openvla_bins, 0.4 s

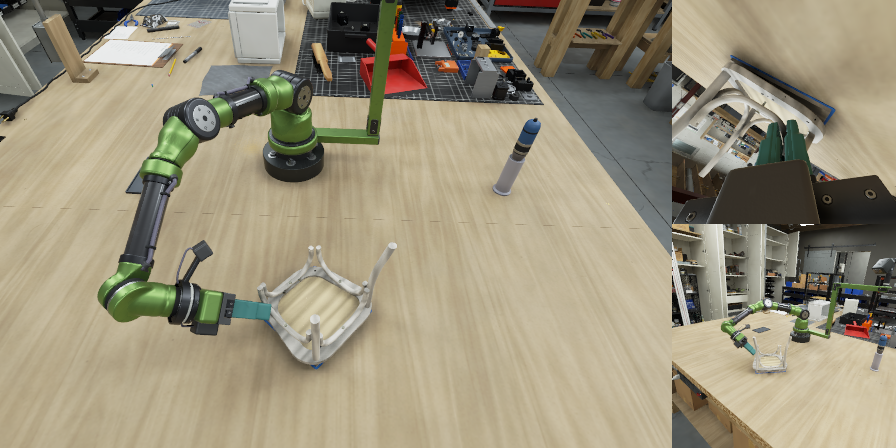R -135 157 661, 78 24 58, -61 8 79, 8. Camera 656, 3 -68 -73

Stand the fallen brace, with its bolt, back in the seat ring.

130 131 130 127 131 128 0
